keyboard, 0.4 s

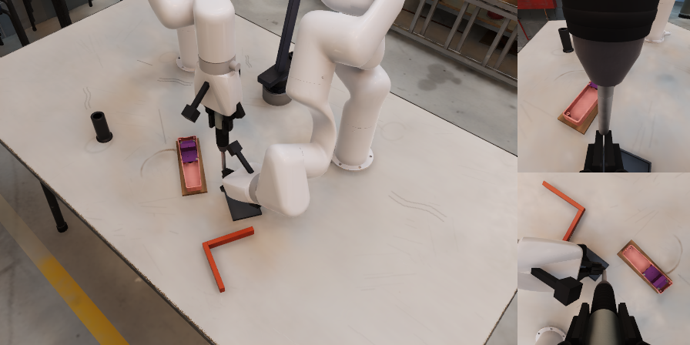R -82 734 791, -1 100 -3, -82 1 58, 30. L -65 907 771, -54 51 67, 78 0 63, 2. Camera 1001, 1 76 65, 100 -1 0

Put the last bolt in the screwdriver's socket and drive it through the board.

R> r2 x30 L> z13
